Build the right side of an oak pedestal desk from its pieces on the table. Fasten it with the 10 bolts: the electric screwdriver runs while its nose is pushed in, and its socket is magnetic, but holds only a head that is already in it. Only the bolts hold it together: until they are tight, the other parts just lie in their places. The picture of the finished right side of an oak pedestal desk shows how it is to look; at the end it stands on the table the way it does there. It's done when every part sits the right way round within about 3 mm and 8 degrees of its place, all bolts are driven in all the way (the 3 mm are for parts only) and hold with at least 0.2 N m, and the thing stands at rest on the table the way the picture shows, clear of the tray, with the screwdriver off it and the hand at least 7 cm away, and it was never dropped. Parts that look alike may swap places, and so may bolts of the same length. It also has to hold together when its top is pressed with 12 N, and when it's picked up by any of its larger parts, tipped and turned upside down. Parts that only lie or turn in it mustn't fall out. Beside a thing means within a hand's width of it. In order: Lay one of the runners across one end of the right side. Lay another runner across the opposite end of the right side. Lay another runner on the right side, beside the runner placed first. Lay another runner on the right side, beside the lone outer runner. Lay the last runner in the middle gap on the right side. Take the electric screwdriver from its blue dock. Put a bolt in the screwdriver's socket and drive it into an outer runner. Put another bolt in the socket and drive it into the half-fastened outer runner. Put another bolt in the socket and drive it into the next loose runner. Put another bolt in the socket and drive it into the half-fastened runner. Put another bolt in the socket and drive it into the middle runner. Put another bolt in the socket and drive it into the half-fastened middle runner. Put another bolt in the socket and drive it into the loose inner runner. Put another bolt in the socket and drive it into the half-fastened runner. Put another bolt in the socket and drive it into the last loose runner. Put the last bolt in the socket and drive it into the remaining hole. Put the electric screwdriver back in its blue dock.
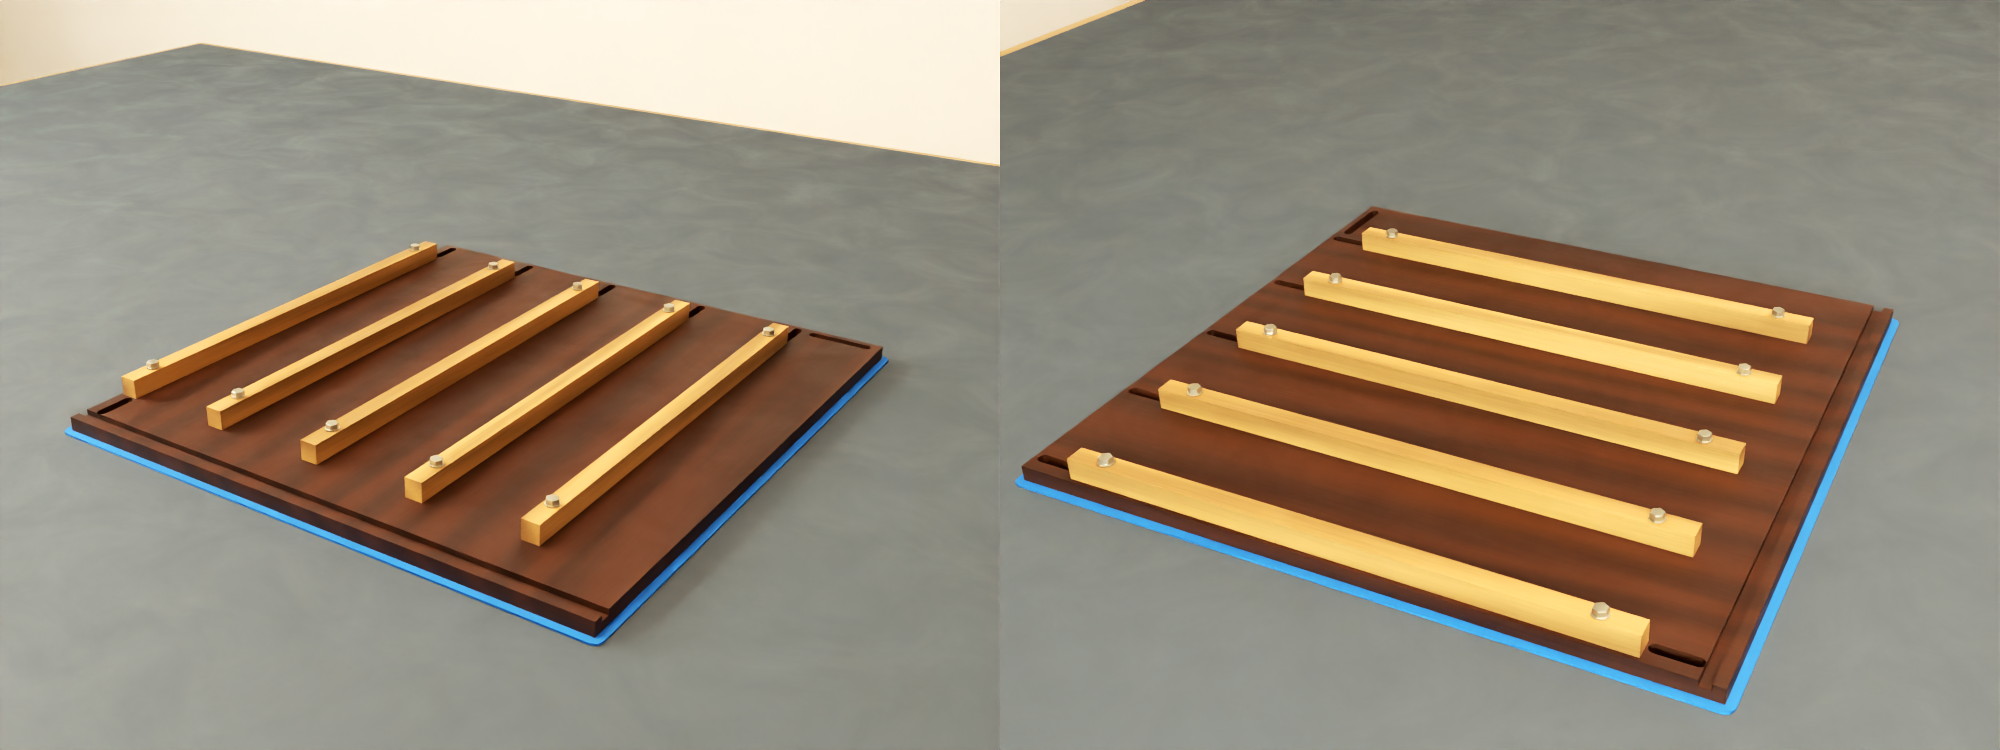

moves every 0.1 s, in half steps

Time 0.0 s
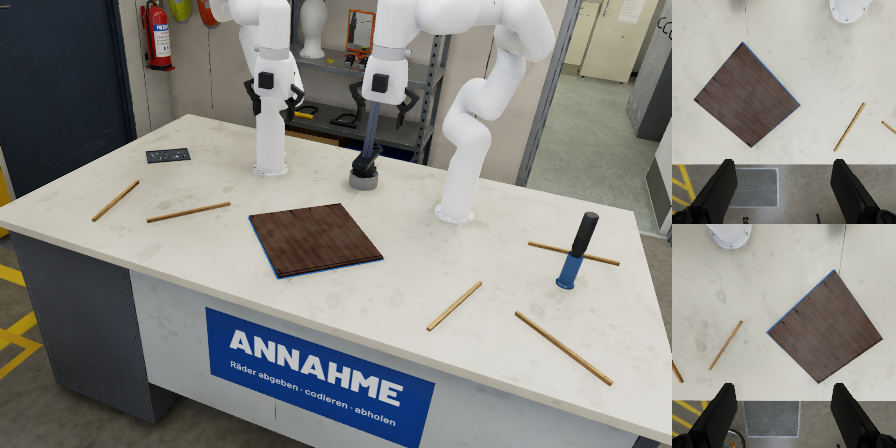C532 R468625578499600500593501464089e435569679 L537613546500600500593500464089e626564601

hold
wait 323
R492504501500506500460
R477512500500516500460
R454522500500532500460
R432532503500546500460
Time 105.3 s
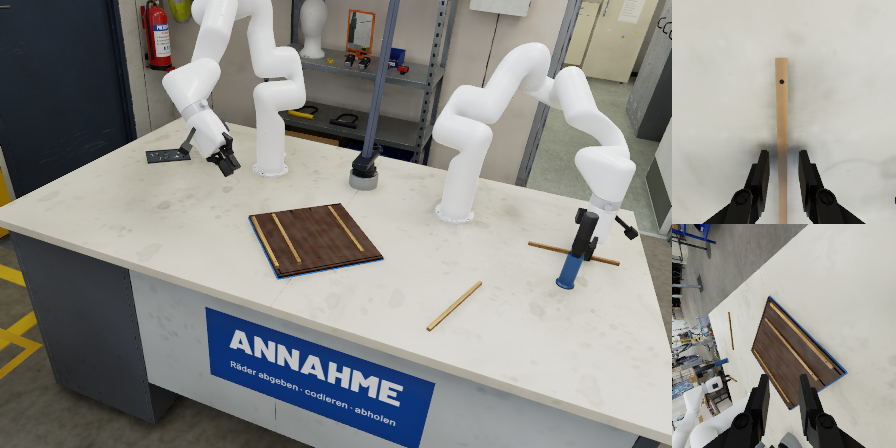C532 R441657562557571459443571542030e435569678 L697701550500600500467500406030e658591635

hold
L500500500500500500470
hold
hold
hold
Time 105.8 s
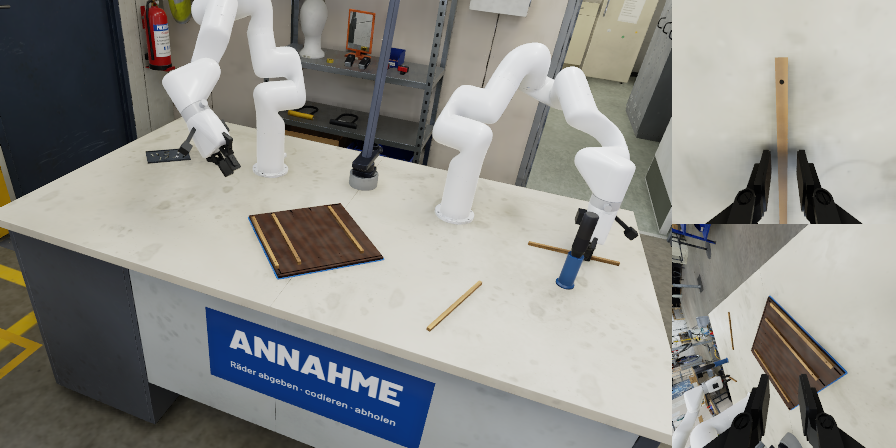C532 R441657562557571459443571542030e435569678 L697701550500600500467500406022e658591635

hold
hold
hold
hold
hold
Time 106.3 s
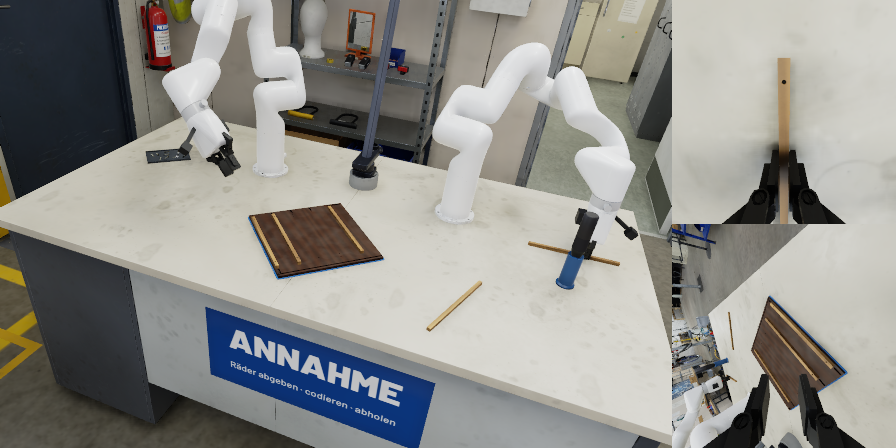C532 R441657562557571459443571542030e435569678 L697701550500600500467500406008e658591635

hold
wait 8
L500490500
L500474500
L497454500
L492440501502502501500e472486516
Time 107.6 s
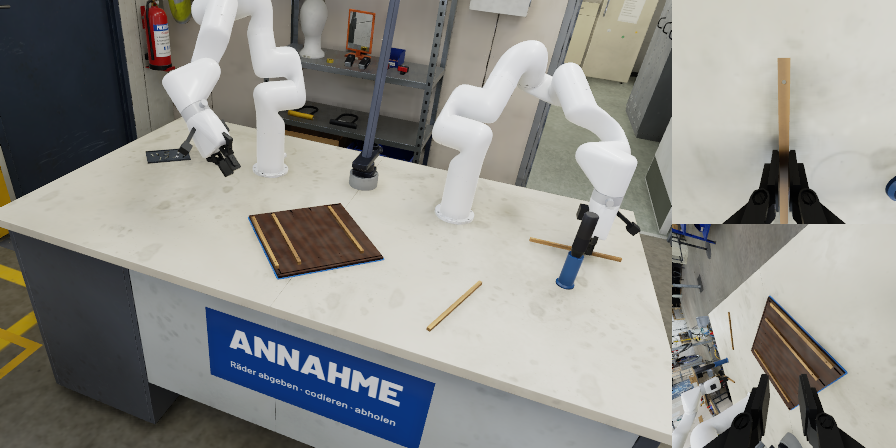C532 R441657562557571459443571542030e435569678 L697696550500600499467499406008e655589637

L470438499500506503500
L439452500501514508500
L410466501501520511500e469502529
L399470499501522511500
L392472499501522511500e478516534
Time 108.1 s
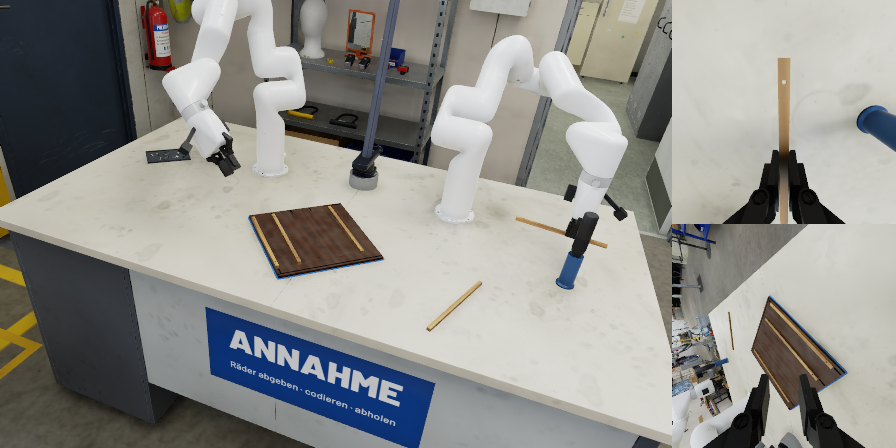C532 R441657562557571459443571542030e435569678 L679683550495600500455497411008e646588644

L392472499501522511500
L393474500500522513500
L393474497499524512500e499528527
L394476496497524513500
L395478494499524514500e516528512
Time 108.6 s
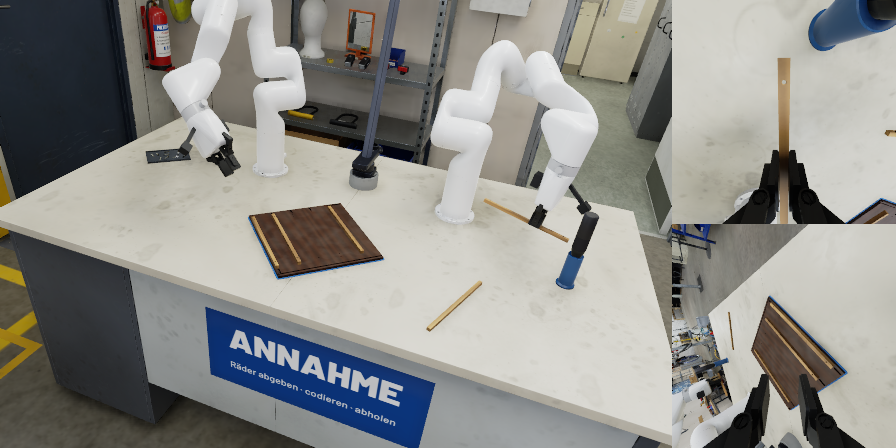C532 R441657562557571459443571542030e435569678 L651676549486599501438492422008e644594652

R504502498504504498500 L395480494499522514500
R511506496513512493500 L394482493497522513500e530522498
R523512493524522486500 L389484489496524512500
R533518490533532480500 L389486486496524512500
R541522486541540476500 L390488485496522512500e548504464
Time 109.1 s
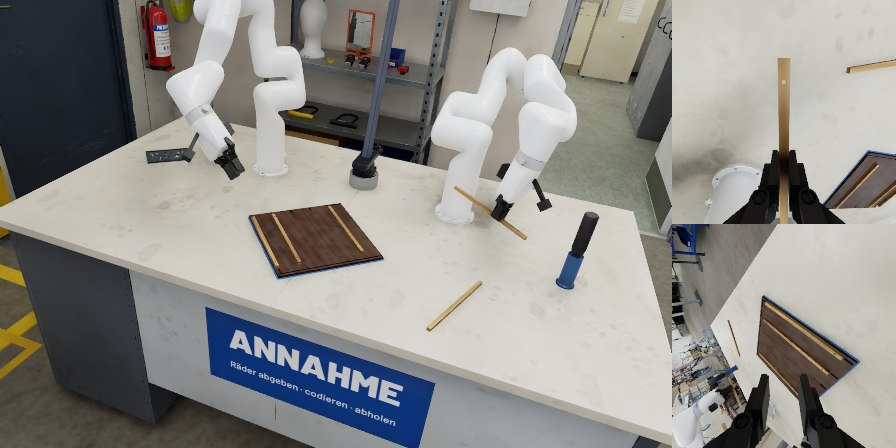C532 R445659560558572462457567561030e438567673 L623671547477597502424483437008e651598650

R545524485547544476500 L390488482495522513500
R547526486547544476500 L392490482495522513500
R547526489548546477500 L394492480495522513500e544482431
R548526487550548475500 L391494481493522515500
R547524489550548478500 L389494479493520515500
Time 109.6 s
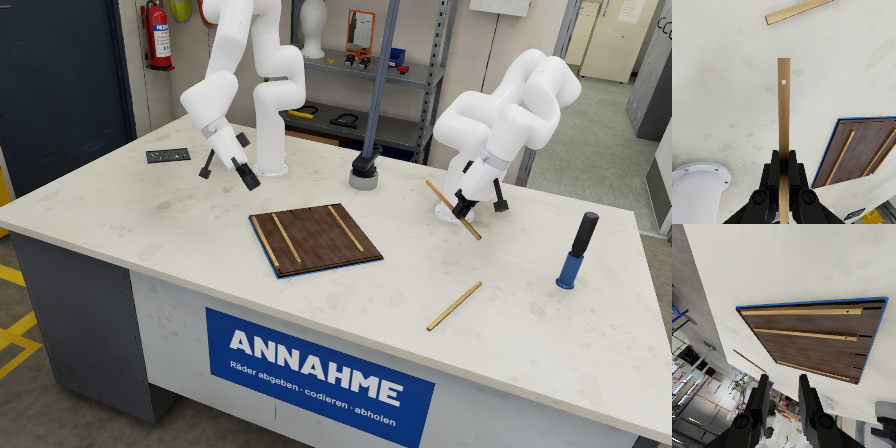C532 R458665556560574470503535593030e446564660 L594669542467594504416472454008e663594633

R547526491550548478500 L390494478492520514500e521466402
R547524489549548480500 L392496476492522514500
R547524486550548481500 L392498476492520514500
R548522487551548484500 L389498476490520513500
R549524490551548484500 L387498475489520514500e468464391
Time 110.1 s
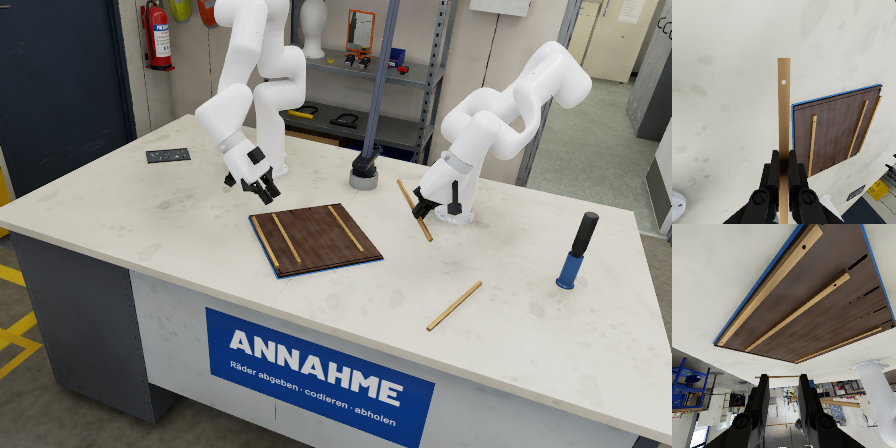C532 R471672554562576478547487587030e454564649 L565668536458591505412461473008e662582605

R548522487551548484500 L390498475489520514500
R548524487552548485500 L393498475489520514500
R548524487551548487500 L394498473489518514500
R545524487551548489500 L395500471489518514500
R545524487550548491500 L397502470487518513500e433492414
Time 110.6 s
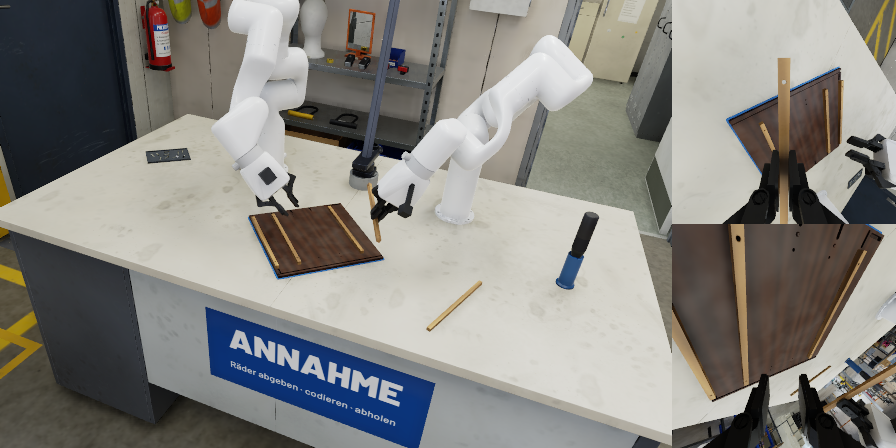C532 R482678550563576486572449548030e463566639 L540668530450586506413451491008e647575580

R544524489547546491500 L404504470489516511500
R540522491543542493500e536514470 L413504472489514511500
R529516489535534494500 L429502477490512510500
R519510495524522496500 L452500483492508507500
R511506496514512498500 L470500489
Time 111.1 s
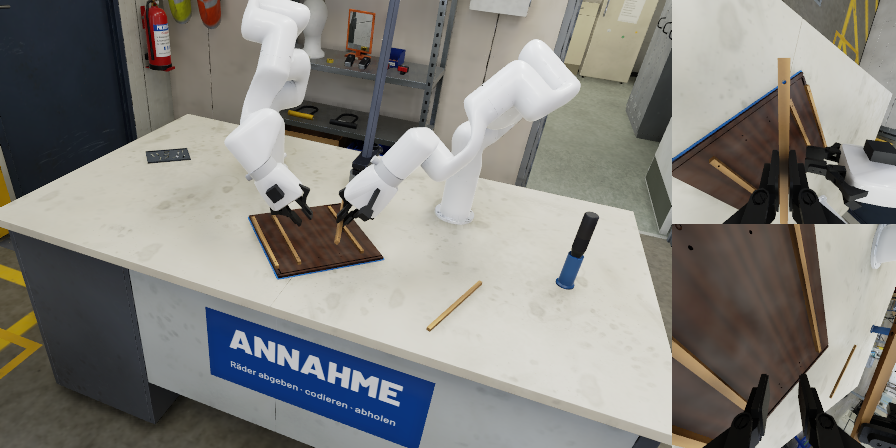C532 R493683547564577493576436495030e471569632 L517669524443582506418443508008e633576564

R506502499506504499500
hold
R498498499 L500500500
hold
hold
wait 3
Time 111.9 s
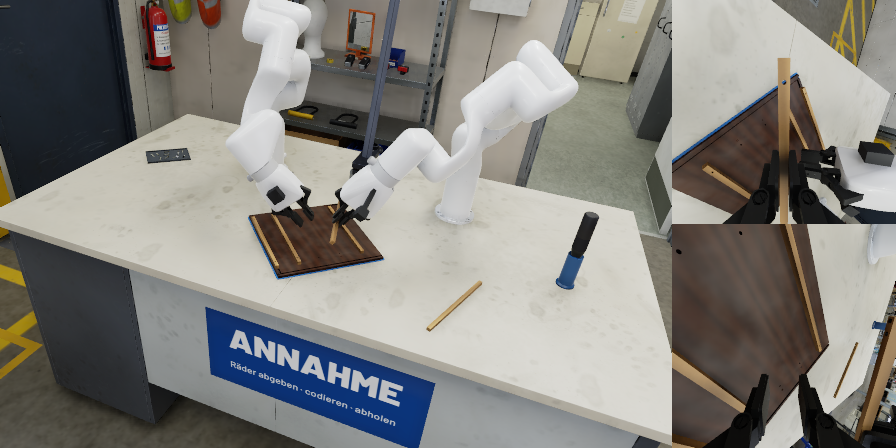C532 R493683547564577493576436492030e471570631 L515669523443582506419442509008e632576563

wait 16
R493496502 L497498500497504500500
R478490506 L493496502491510498500
R453478511 L486490505485520496500
R432466518 L478484508481530492500
R420458521 L475482509476536491500
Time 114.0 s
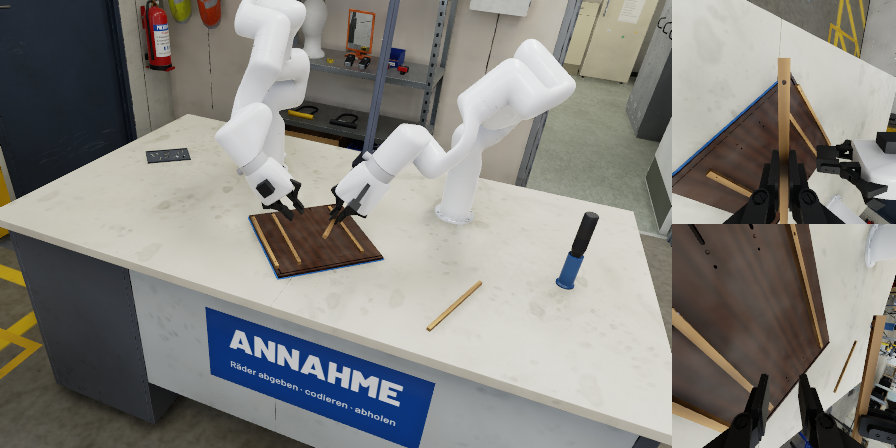C532 R485679550564577493576436492030e466568635 L512667524446584505420446525008e629575564

R412454525 L470482512473542492500
R411452527 L471484511473544492500
R409452528 L470484509475544490500
R407452528 L469484511477544490500
R407454528 L467482510477544490500
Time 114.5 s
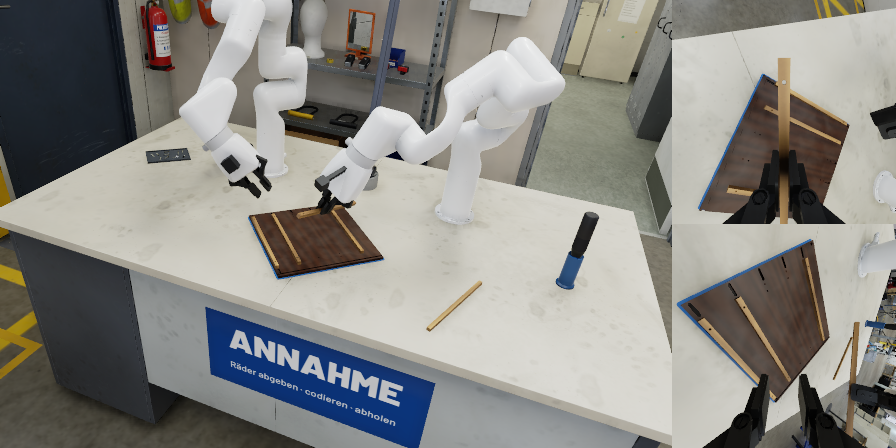C532 R461666557564577493576436492030e455564646 L504662527455589505435463567008e623574562

R413456526 L470482509476544491500
R424460522 L471480511479544491500
R440466519 L473482515479546491500
R460476512 L475488516480546490500
R479486507 L478494518482546491500
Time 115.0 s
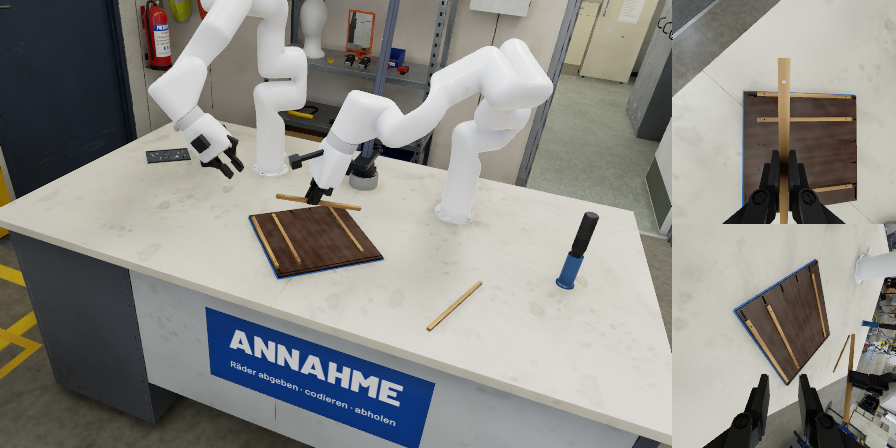C532 R443657562564576493576436492030e451564650 L497658531465593504467484593008e616576559

L481496518482546491500
L487502520483548489500
L490506525485548490500
L496512528486548489500
L501520534487548490500
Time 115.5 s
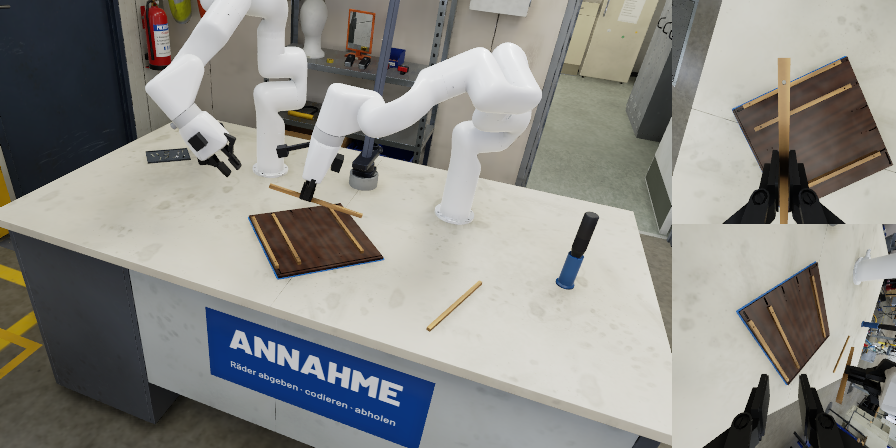C532 R442656563564577493576436492030e451564650 L494659537475597503510500600008e611578556

L504524537487548490500
L510532539489550489500
L512536543489550489500
L518544545490550490500
L521548547493548489500e495514483
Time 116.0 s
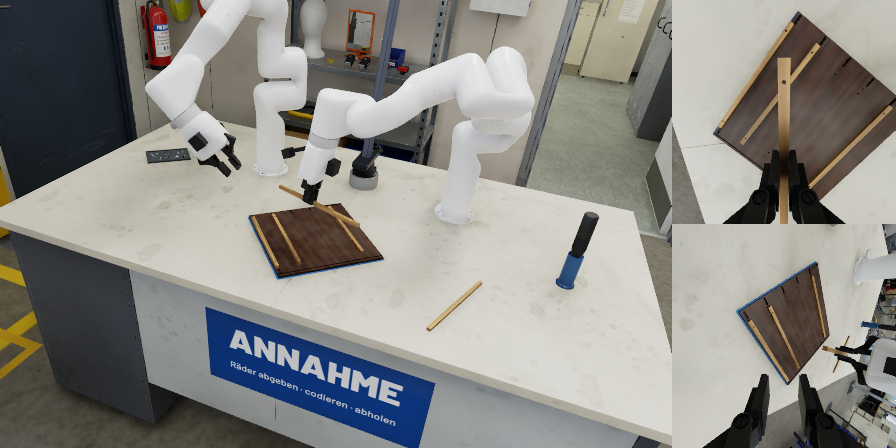C532 R442656563564577493576436492030e451564650 L497668547485599502553507584008e608580553

L525552553493548489500
L525552555493550489500
L526552554494550488500
L525552545496546489500
L522554543499540492500
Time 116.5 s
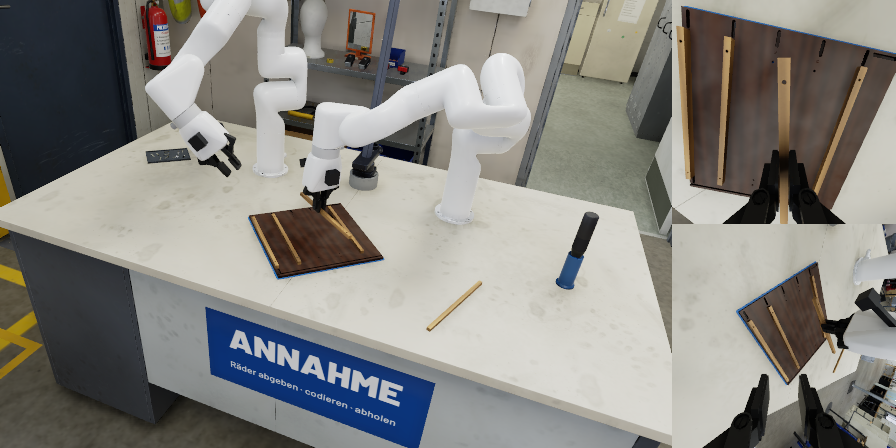C532 R442656563564577493576436492030e451564650 L504682561496600500586503552008e605584550

L515554532499530494500
L511554519498518496500
L509550512500510497500
L503538505
L499524502
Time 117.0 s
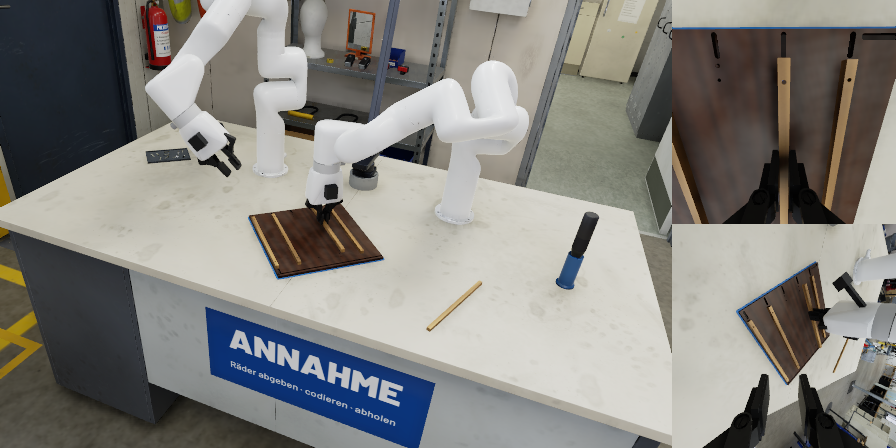C532 R442656563564577493576436492030e451564650 L506695566500600500593500537008e599588546

hold
hold
hold
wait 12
L500502500
L498504499
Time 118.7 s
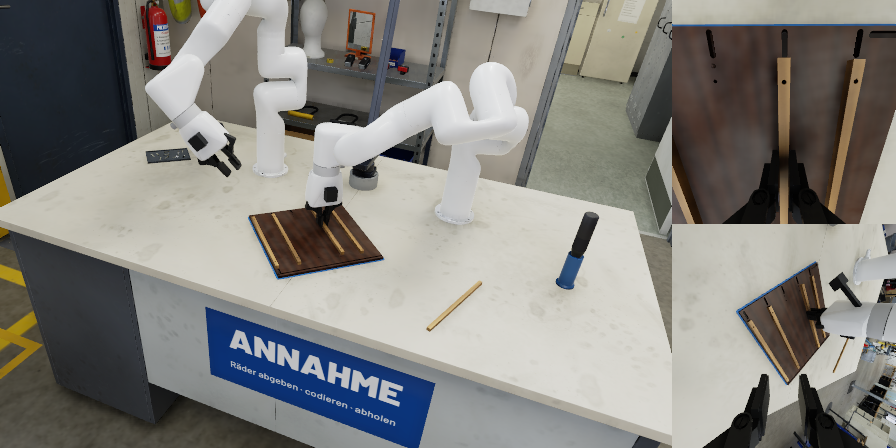C532 R442656563564577493576436492030e451564650 L506697566500600500593500537008e599588546

L498506499
L498506499
L500506500
L500506500
L500506500
